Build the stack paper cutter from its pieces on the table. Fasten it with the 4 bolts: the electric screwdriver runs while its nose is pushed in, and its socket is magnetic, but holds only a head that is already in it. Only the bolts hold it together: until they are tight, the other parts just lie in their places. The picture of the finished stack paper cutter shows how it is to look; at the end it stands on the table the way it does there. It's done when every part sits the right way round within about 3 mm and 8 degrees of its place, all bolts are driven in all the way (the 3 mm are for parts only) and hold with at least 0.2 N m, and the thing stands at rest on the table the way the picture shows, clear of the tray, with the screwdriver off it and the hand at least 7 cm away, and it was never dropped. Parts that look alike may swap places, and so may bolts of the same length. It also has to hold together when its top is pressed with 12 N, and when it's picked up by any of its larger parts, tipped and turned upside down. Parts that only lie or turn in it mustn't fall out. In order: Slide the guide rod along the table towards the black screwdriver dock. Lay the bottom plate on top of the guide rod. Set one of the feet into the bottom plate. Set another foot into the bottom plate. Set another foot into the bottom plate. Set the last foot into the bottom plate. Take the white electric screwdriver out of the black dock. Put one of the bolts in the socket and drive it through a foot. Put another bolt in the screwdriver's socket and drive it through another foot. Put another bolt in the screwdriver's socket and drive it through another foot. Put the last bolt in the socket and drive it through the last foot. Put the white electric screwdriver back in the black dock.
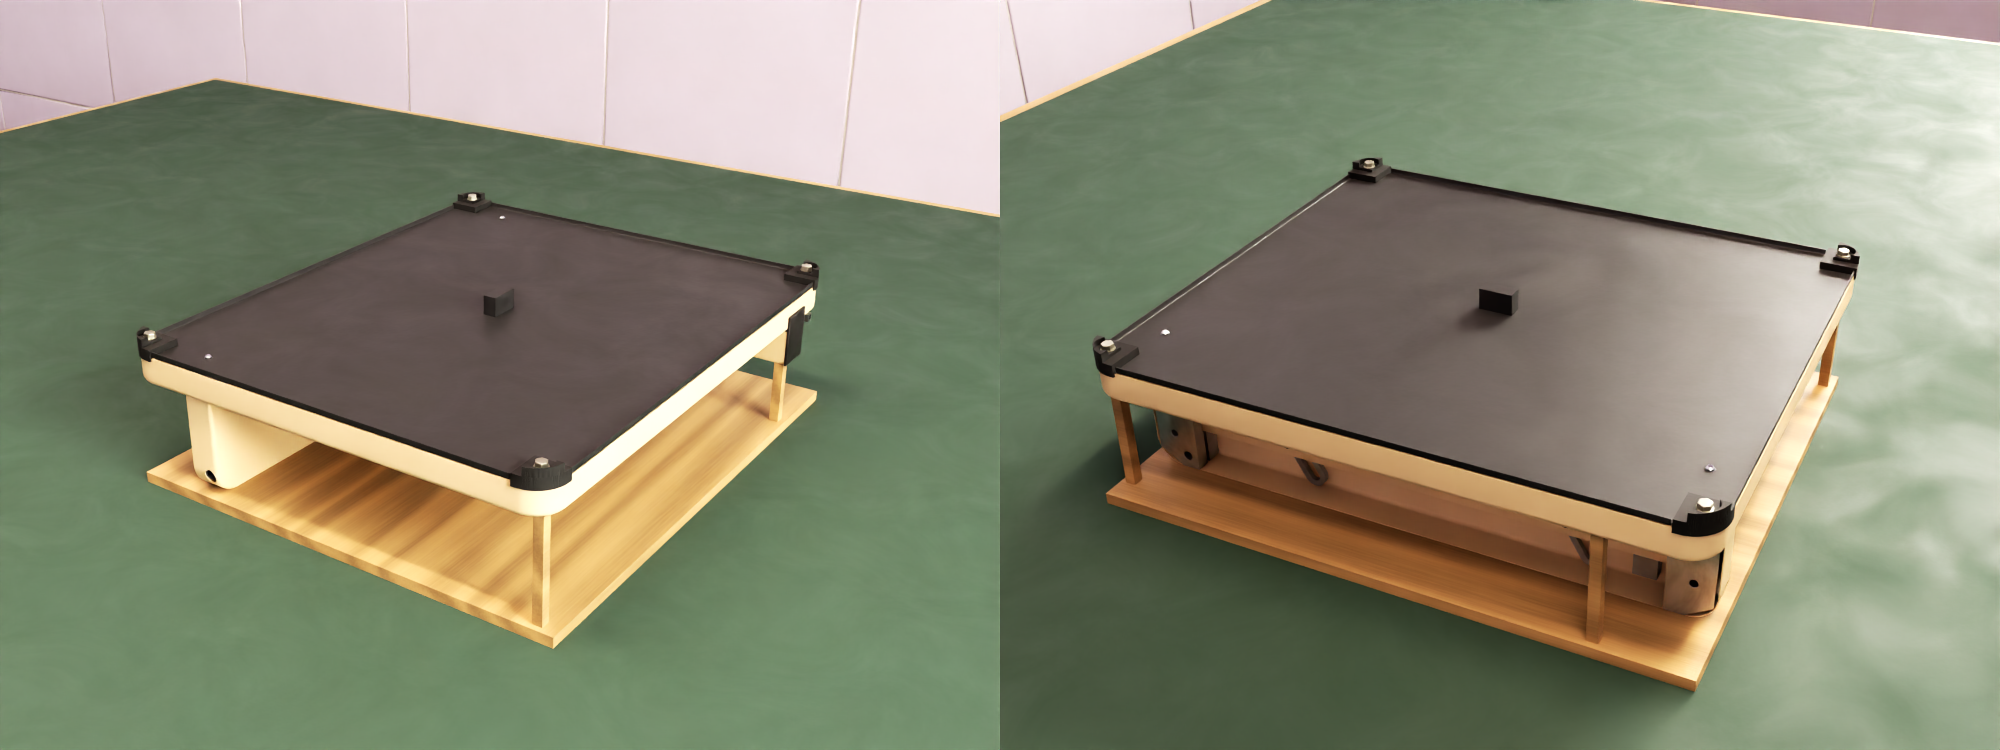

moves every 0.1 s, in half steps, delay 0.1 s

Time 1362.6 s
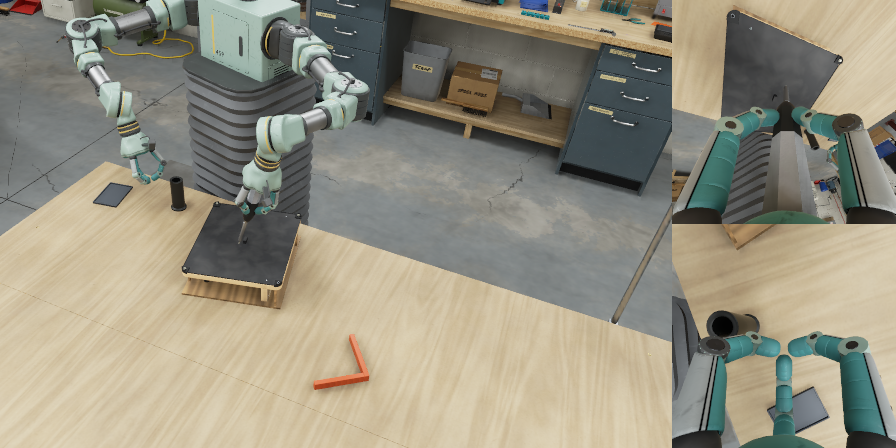C538 R384761622533590473410522462010t500487633i511507633m489506633e327682693 L472722544482598512430496429021t500518645i511492646m479487646e523668595

L591504416476468463500t502486493
L573518433479472468500t502486493
L547530454485480476500t502486493
L526528475489488485500t502486493
L511518491494494492500t502486493
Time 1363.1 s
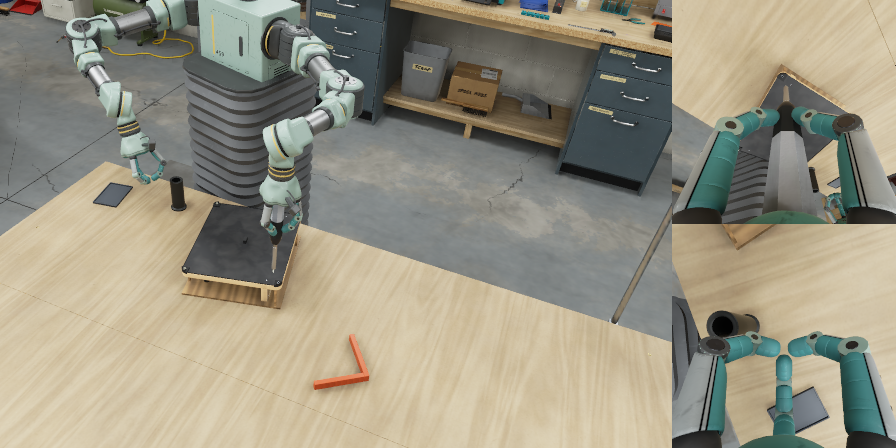C538 R384761622533590473410522462010t500487633i511507633m489506633e327682693 L485726531500600500442500418021t500518645i511492646m479487646e520668594

Lt502486493
Lt502486493
L500496504t502486493m526513485
Lt502486493
Lt502486493
Lt502486493
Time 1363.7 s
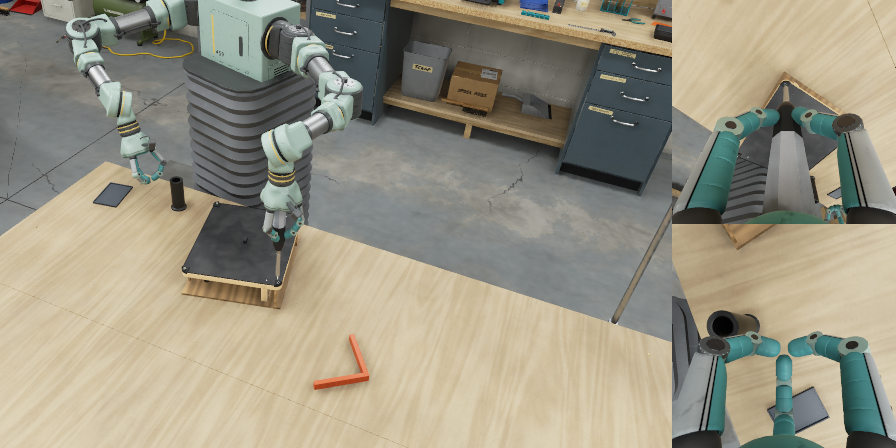C538 R384761622533590473410522462010t500487633i511507633m489506633e327682693 L486728530501600498443499418021t500518645i511492646m479487646e519668594

Lt502486493
Lt502486493
Lt502486493
Lt502486493
Lt502486493
Lt502486493i475510483
Lt502486493
Lt502486493
Lt502486493
Lt502486493
Lt502486493
Lt502486493
Lt502486493
Lt502486493
Lt502486493
Lt502486493
Lt502486493
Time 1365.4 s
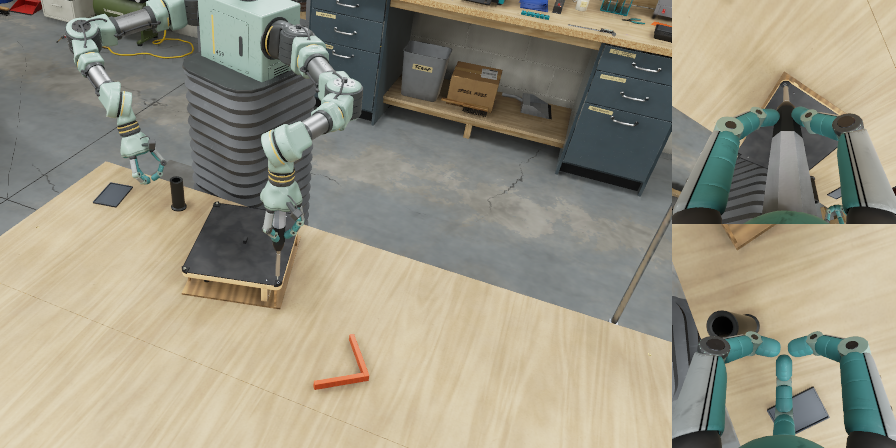C538 R384761622533590473410522462010t500487633i511507633m489506633e327682693 L486728530501600498443499418021t500518645i511492646m479487646e519668594

Lt502486493
Lt502486493
Lt502486493
Lt502486493m526512485
Lt502486493
Lt502486493
Lt502486493i475510484
Lt502486493
Lt502486493
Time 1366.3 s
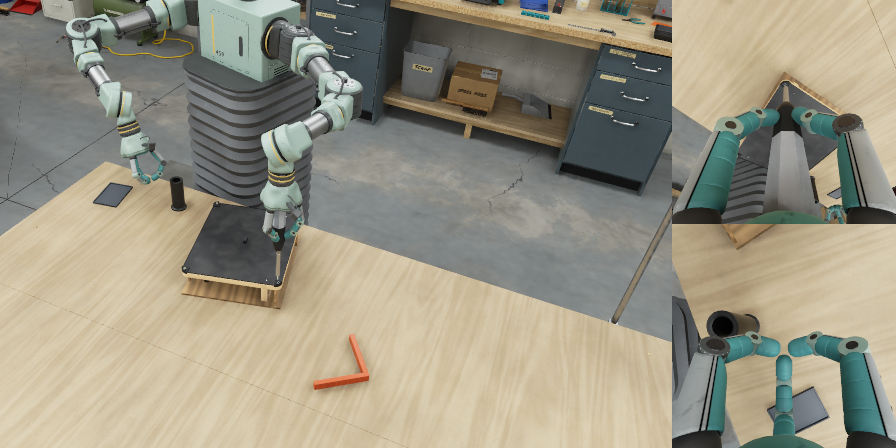C538 R384761622533590473410522462010t500487633i511507633m489506633e327682693 L486728530501600498443499418021t500518645i511492646m480487646e519668594

Lt502486493m526513485
Lt502486493
Lt502486493
Lt502486493
Lt502486493
Lt502486493
Lt502486493
Lt502486493
Lt502486493
Lt502486493
Lt502486493
Lt502486493
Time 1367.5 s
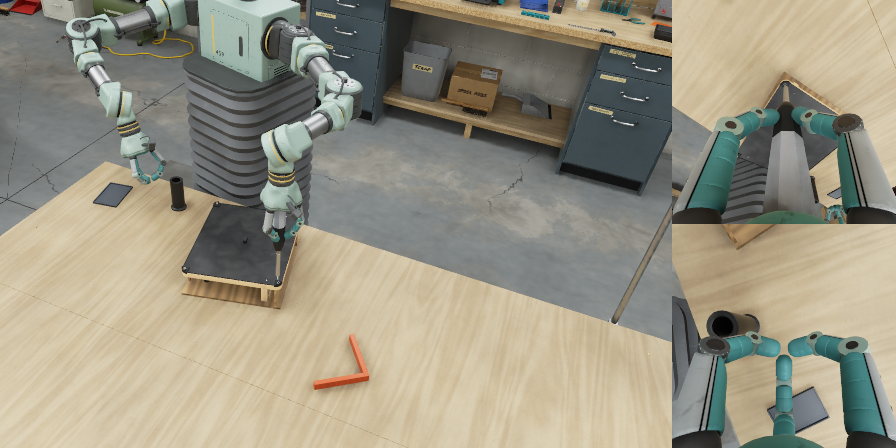C538 R384761622533590473410522461010t500487633i511507633m489506633e327682693 L486728530501600498443499418021t500518645i511492646m480487646e519668594

Lt502486493
Lt502486493
Lt502486493
Lt502486493
Lt502486493
Lt502486493
Lt502486493
Lt502486493
Lt502486493
Lt502486493
Lt502486493
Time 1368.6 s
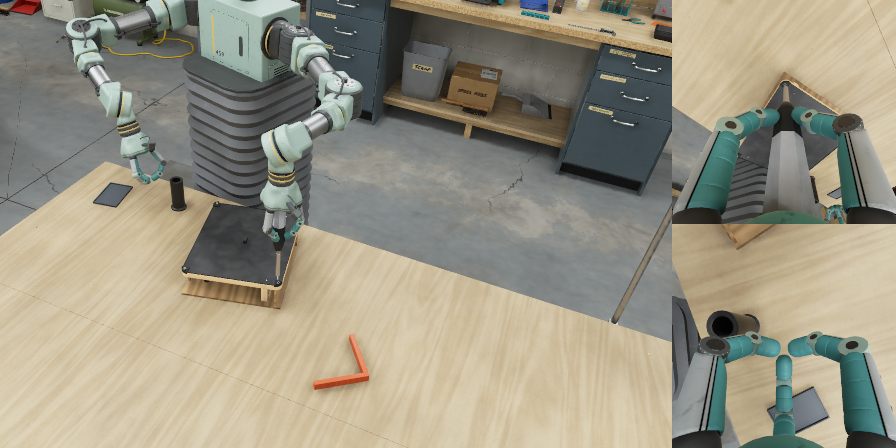C538 R384761622533590473410522462010t500487633i511507633m489506633e327682693 L486728530501600498443499418021t500518645i511492646m480487646e519668594

Lt502486493
Lt502486493
Lt502486493
Lt502486493
Lt502486493
Lt502486493
Lt502486493
Lt502485493
Lt502485493
Lt502485492
Lt502486492i476510484
Lt502486492
Lt502486493
Lt502486493i475510484
Lt502486493
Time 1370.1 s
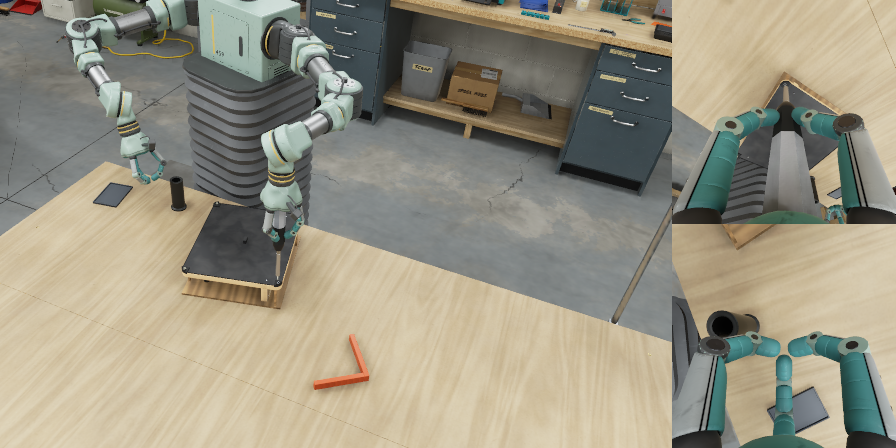C538 R384761622533590473410522461010t500487633i511507633m489506633e327682693 L486728530501600498443499418021t500518645i511492646m480487646e519668594

Lt502486493
Lt502486493
Lt502486493
Lt502486493
Lt502486493
Lt502486493
Lt502486493
Lt502486493
Lt502486493
Lt502486493m526513484
Lt501486493
Lt501486493
Lt501486493
Lt501486493
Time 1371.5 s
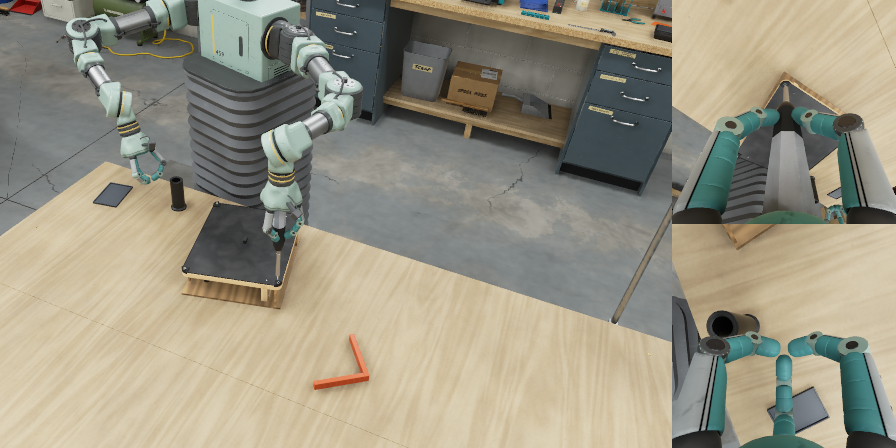C538 R384761622533590473410522462010t500487633i511507633m489506633e327682693 L486728530501600498443499418021t500518645i511492646m480487646e519668594

Lt501485493
Lt501485493
Lt501485493
Lt501485492
Lt501485492
Lt501485492
Lt501486492
Lt501486492m526514484
Lt501486493
Lt501485493
Lt501485493i476509484
Lt501485493
Lt501485492
Lt501485492
Lt501485492
Lt501485493
Lt501485493
